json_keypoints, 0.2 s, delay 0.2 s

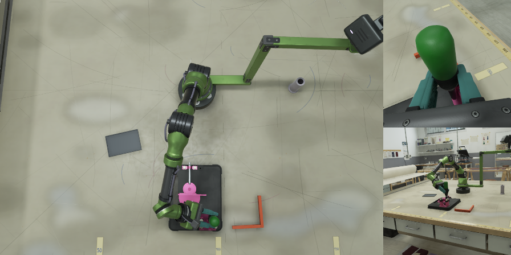R 551 53 154, 22 81 -54, 97 -26 0, 36. Camera 417 -34 1364, -18 1 -98, 0 100 1
{"arm": {"points": [524.9, -44.7, 219.2, 524.5, 60.1, 154.4, 578.2, 45.5, 154.5]}}

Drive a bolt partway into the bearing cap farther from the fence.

{"arm": {"points": [523.2, -44.0, 231.2, 529.8, 57.5, 164.2, 568.7, 46.9, 164.3]}}
